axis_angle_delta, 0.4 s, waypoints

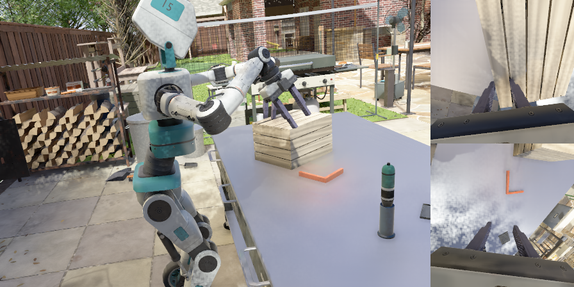R 490 -373 1064, 49 -9 -87, 83 36 43, 62. L 526 134 962, -17 -17 -97, 49 -87 7, 41. Base. Camera 36 -1553 1380, 12 95 -29, 98 -15 -11

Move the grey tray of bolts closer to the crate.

right position: 0.0 0.0 0.0
left position: 0.0 0.0 0.0; gripper: 5.6
base: 0.0 0.0 0.0
